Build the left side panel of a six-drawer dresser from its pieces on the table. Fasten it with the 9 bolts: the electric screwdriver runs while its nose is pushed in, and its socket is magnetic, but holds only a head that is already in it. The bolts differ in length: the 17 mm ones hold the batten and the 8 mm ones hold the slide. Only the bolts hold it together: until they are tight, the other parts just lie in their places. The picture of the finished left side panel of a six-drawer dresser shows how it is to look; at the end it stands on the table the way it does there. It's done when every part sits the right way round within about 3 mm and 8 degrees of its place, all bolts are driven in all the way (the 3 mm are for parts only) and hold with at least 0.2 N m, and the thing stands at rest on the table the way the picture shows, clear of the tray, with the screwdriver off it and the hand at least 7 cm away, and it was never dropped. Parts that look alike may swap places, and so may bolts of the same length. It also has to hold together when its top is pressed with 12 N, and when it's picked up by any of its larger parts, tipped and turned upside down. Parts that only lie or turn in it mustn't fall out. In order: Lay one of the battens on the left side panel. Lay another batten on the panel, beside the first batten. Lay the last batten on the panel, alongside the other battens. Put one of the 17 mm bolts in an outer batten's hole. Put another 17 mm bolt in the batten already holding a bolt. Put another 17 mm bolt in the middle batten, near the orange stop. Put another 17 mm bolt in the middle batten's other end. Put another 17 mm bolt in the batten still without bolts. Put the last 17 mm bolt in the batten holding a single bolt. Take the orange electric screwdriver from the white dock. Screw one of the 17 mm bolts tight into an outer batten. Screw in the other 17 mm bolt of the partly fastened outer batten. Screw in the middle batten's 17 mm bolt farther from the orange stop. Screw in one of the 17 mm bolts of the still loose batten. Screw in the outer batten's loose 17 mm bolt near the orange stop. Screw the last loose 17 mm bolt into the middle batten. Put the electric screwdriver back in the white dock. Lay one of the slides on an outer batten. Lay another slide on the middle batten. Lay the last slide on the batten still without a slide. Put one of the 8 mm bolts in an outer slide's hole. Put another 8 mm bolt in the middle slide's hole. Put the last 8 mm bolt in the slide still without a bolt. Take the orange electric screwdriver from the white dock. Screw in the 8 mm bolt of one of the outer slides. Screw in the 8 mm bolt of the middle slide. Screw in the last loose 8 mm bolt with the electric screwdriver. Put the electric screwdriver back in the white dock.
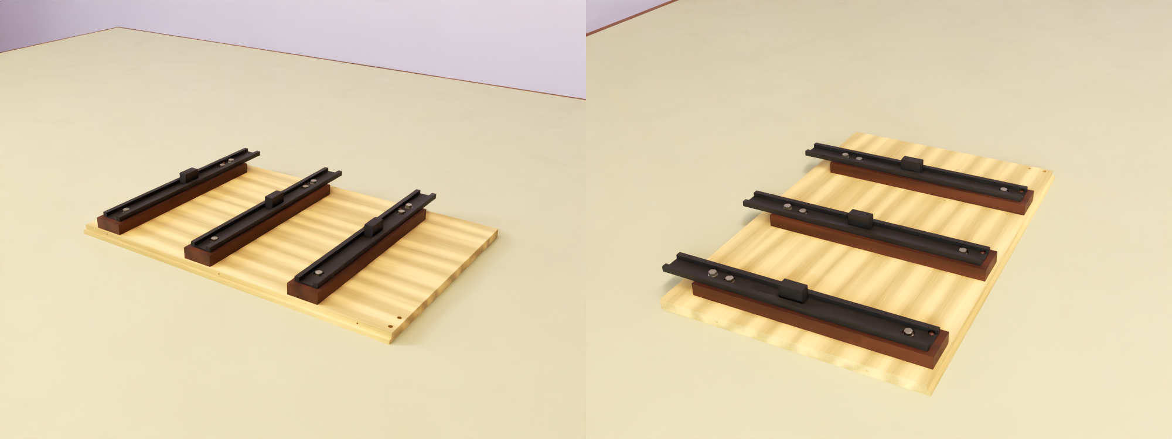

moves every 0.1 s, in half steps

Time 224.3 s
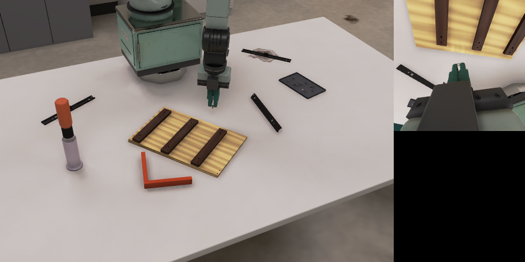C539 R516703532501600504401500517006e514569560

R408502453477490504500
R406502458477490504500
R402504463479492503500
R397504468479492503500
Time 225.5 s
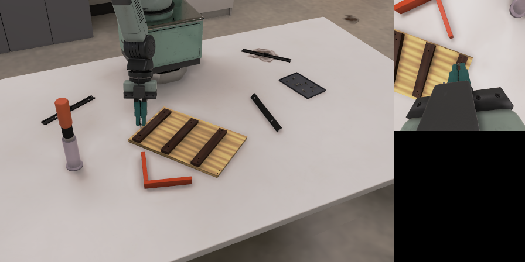C539 R463709512501592460400500499006e449575538

R495516498
R497508499
R500504500
hold
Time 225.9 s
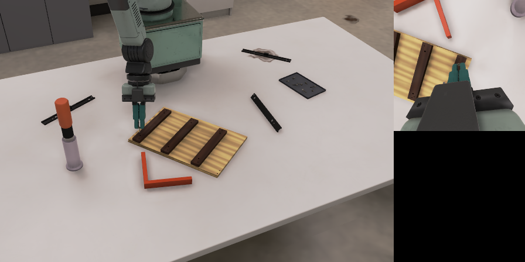C539 R463712512501591459400500499006e447578536

hold
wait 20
R500502500
R500506500
R500508500
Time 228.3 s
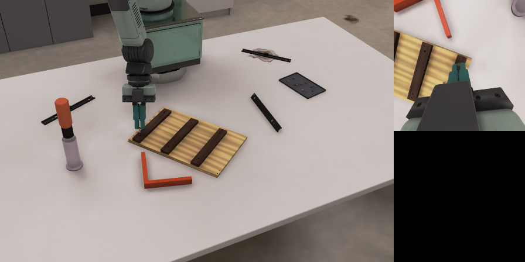C539 R463712512501591459400500499006e447578536

R500510500
R500510500
R500508500
R500506500
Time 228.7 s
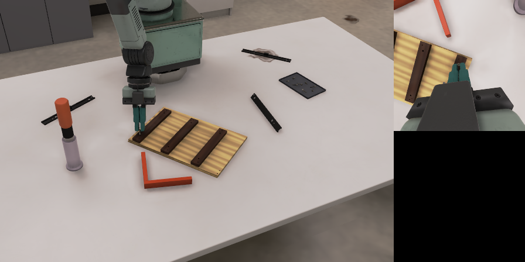C539 R463714512501591459400500499006e447580535

R500504500
R500504500
hold
R500502500
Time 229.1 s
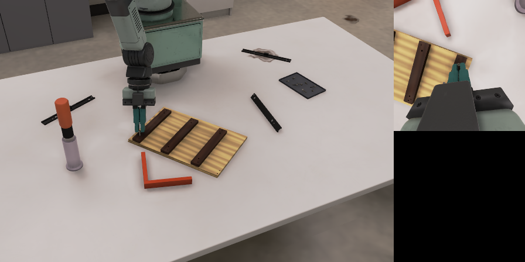C539 R463715512501591459400500499006e447581534

hold
R500502500
R502502499
R502502499
R500502500
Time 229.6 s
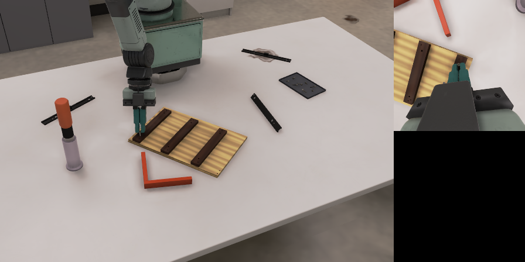C539 R463716512501591460400500499006e447582534

R500502500
R500504500
hold
hold
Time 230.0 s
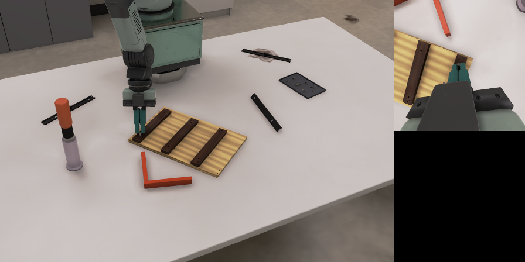C539 R463716512501591459400500499006e447582533

hold
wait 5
R500500500500500500524
hold
hold
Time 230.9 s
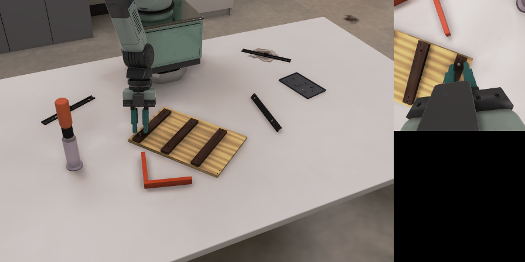C539 R463716512501591459400500499021e447582533

hold
hold
hold
hold
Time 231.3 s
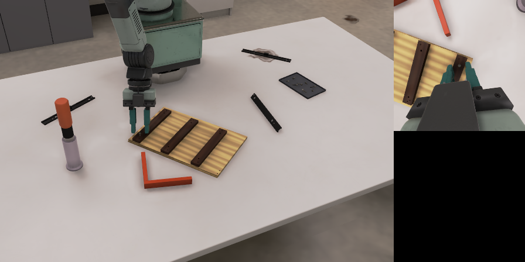C539 R463716512501591459400500499030e447582533

hold
hold
hold
hold
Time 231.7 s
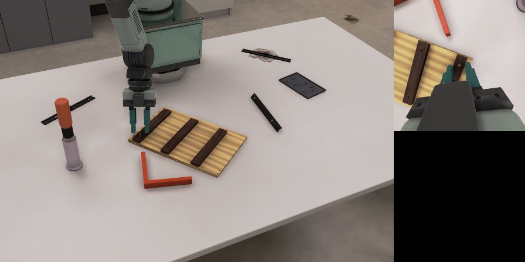C539 R463716512501591459400500499030e447582533

hold
hold
hold
hold
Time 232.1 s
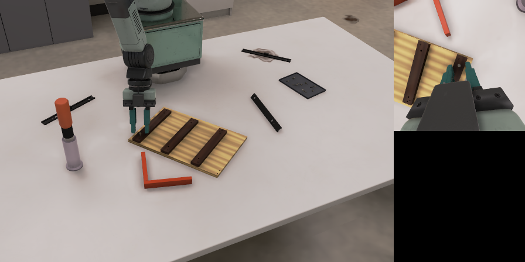C539 R463716512501591459400500499030e447582533

hold
hold
hold
hold
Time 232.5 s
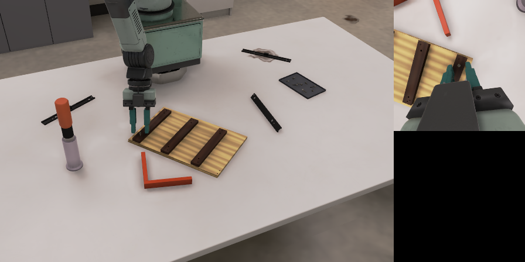C539 R463716512501591459400500499030e447582533

hold
hold
hold
hold
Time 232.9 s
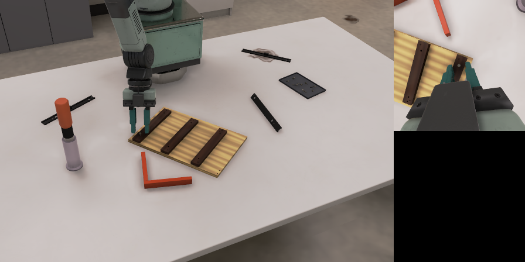C539 R463716512501591459400500499030e447582533

hold
hold
hold
hold
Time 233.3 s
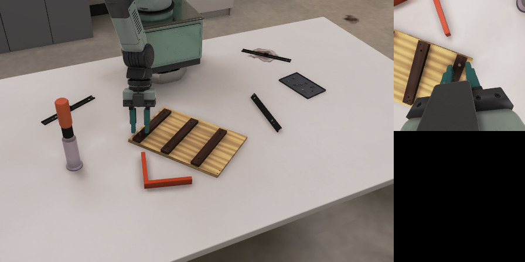C539 R463716512501591459400500499030e447582533

hold
hold
hold
hold
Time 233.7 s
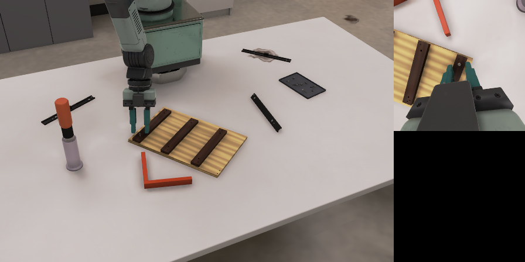C539 R463716512501591459400500499030e447582533

hold
hold
hold
hold
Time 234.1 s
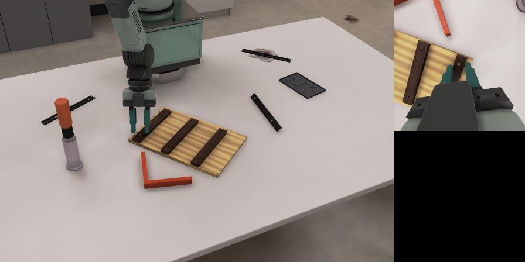C539 R463716512501591459400500499030e447582533

hold
hold
hold
hold
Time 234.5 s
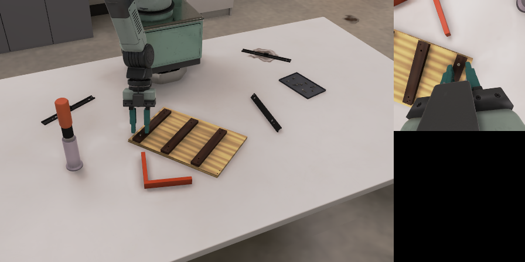C539 R463716512501591459400500499030e447582533

hold
hold
hold
hold
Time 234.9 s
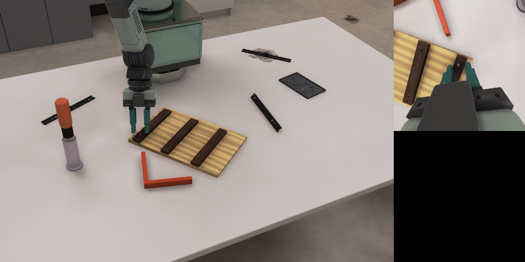C539 R463716512501591459400500499030e447582533

hold
hold
hold
hold
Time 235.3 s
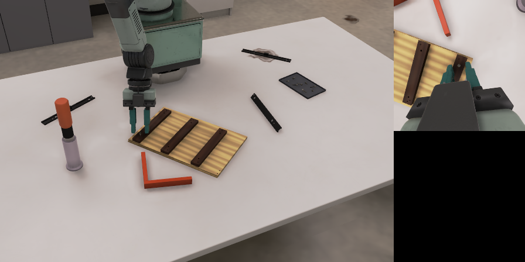C539 R463716512501591459400500499030e447582533

hold
hold
hold
hold
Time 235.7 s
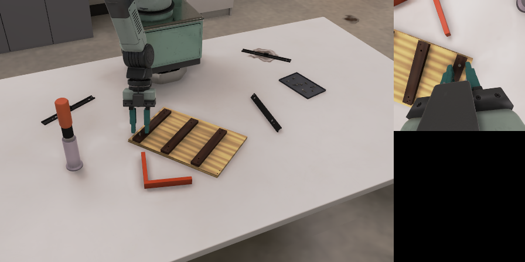C539 R463716512501591459400500499030e447582533

hold
hold
hold
hold
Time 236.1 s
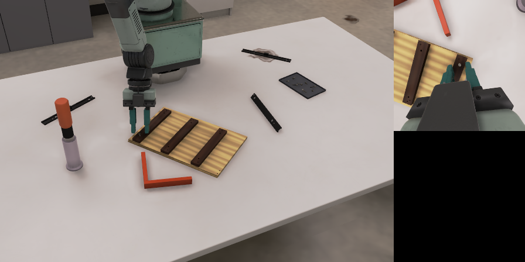C539 R463716512501591459400500499030e447582533

hold
hold
hold
hold
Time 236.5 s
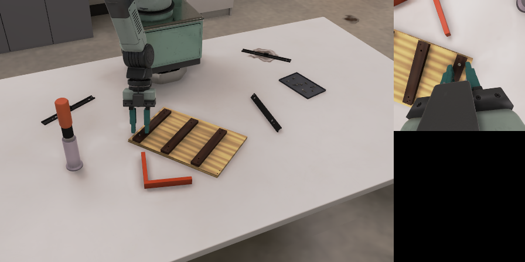C539 R463716512501591459400500499030e447582533

hold
hold
hold
hold
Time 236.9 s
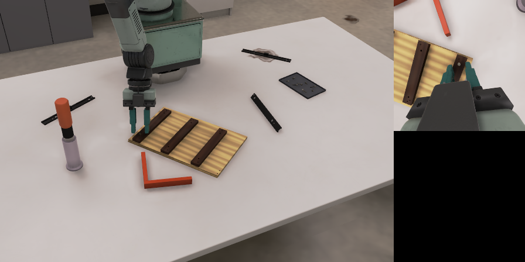C539 R463716512501591459400500499030e447582533

hold
hold
hold
hold
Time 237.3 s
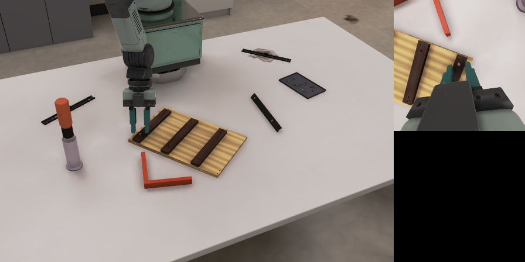C539 R463716512501591459400500499030e447582533

hold
hold
hold
hold
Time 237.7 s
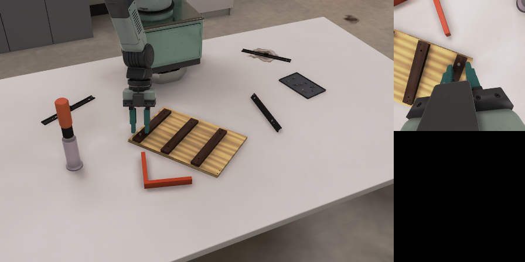C539 R463716512501591459400500499030e447582533

hold
hold
hold
hold
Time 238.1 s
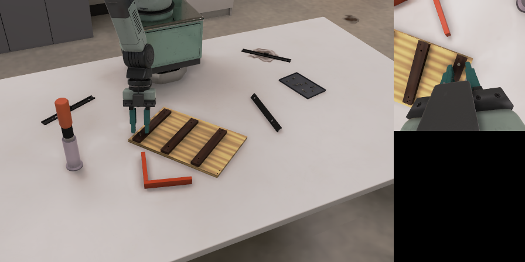C539 R463716512501591459400500499030e447582533

hold
hold
hold
hold
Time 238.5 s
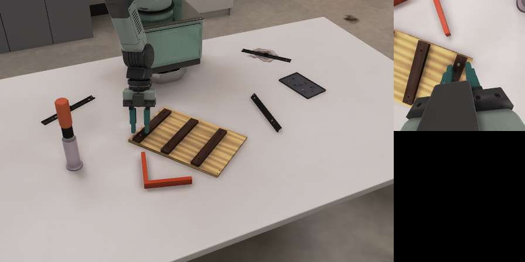C539 R463716512501591459400500499030e447582533

hold
hold
hold
hold
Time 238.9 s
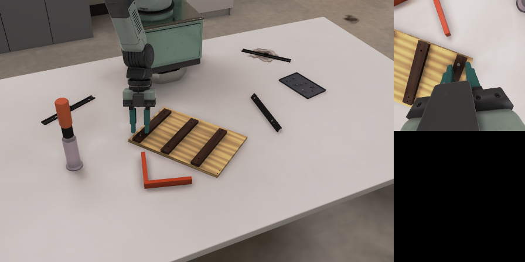C539 R463716512501591459400500499030e447582533

hold
hold
hold
hold
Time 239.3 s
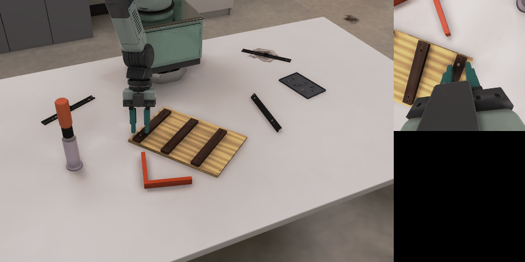C539 R463716512501591459400500499030e447582533

hold
hold
hold
hold
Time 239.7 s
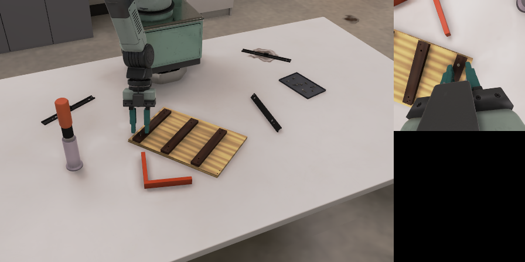C539 R463716512501591459400500499030e447582533

hold
hold
hold
hold
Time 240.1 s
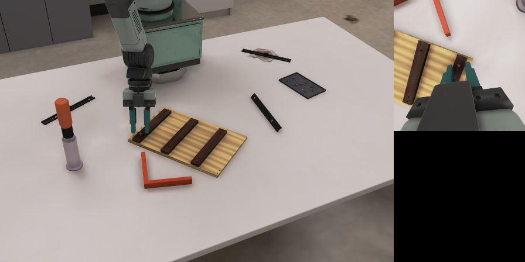C539 R463716512501591459400500499030e447582533

hold
hold
hold
hold
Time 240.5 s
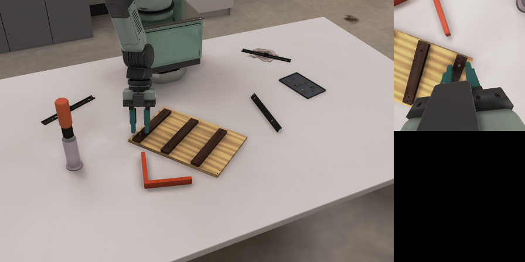C539 R463716512501591459400500499030e447582533

hold
hold
R500496500
R500492500
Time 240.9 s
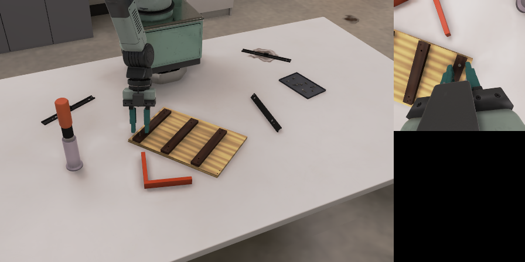C539 R463716512501591459400500499030e447582534

R505484502
R511476503503502501500
R524470507507504501500
R542468513512506500504
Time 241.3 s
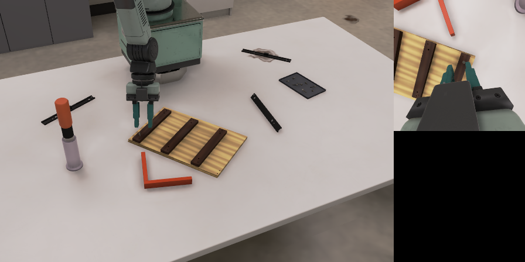C539 R467710514500593463400500501030e451577536

R562470521518508499500
R576476526522510499500
R586484528524510498500
R596486529525510500500
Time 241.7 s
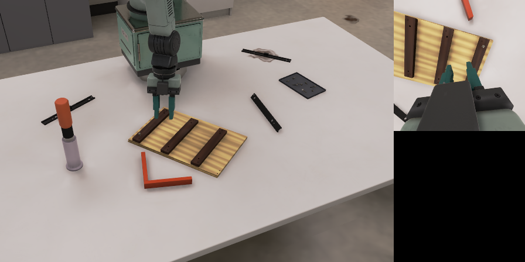C539 R483706519499598478400500508034e472568541

R598488533524512498500
R602490535525512495500
R603492537525510495500
R597494540523510496500
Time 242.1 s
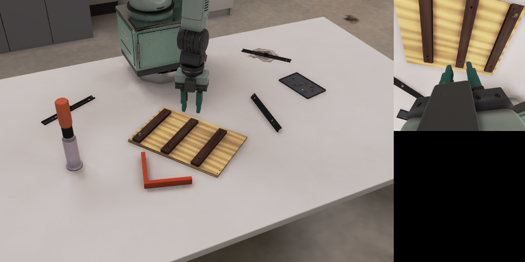C539 R505704527500600496401501516034e503567553

R598494549523510496500
R591496553523510496500
R590498560523510496500
R583498564520510496500
